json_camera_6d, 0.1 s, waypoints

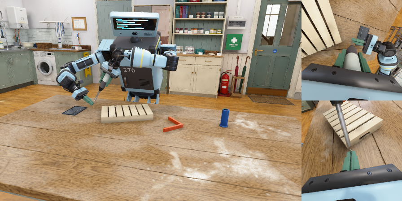R -389 18 1318, 76 65 3, -22 30 -93, 2. L -292 -111 1252, -51 77 38, -83 -56 3, 35. Base. Camera 491, 2 -95 -31
{"right": {"position": [-0.389, 0.018, 1.318], "rotation": [0.614, -0.697, -0.370, -0.224, 0.296, -0.929], "gripper": 0.002}, "left": {"position": [-0.292, -0.111, 1.252], "rotation": [-0.234, 0.302, -0.924, -0.826, -0.563, 0.025], "gripper": 0.035}, "base": [0.000, 0.000, 0.000]}

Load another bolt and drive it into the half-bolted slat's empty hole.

{"right": {"position": [-0.389, 0.018, 1.318], "rotation": [0.618, -0.697, -0.363, -0.217, 0.293, -0.931], "gripper": 0.000}, "left": {"position": [-0.294, -0.109, 1.253], "rotation": [-0.236, 0.300, -0.924, -0.829, -0.558, 0.030], "gripper": 0.025}, "base": [0.000, 0.000, 0.000]}
